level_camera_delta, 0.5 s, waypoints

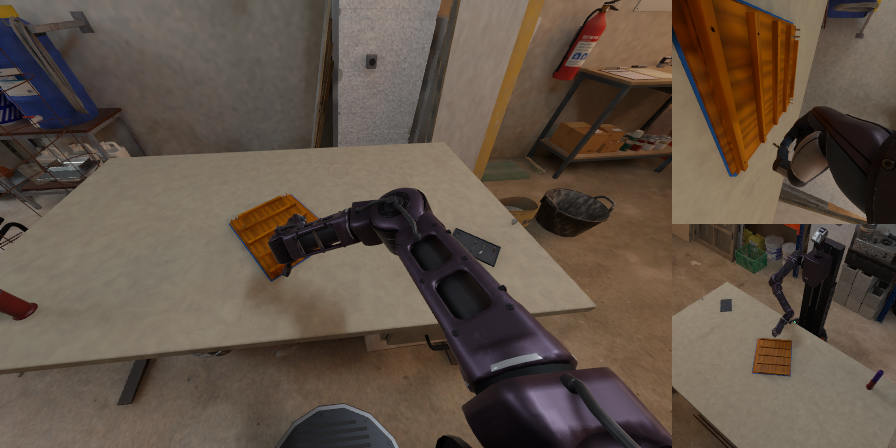R -83 517 474, 57 63 53, -71 4 71, 0, tips 15 34 89, 16 45 90, 5 37 56, -8 35 50, -18 34 46. Base. Head -5 45. Camera 607, 0 71 70, 100 0 0

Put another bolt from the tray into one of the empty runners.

R389512486522447485500t500501499i500499499m500500500r500500500l500500500
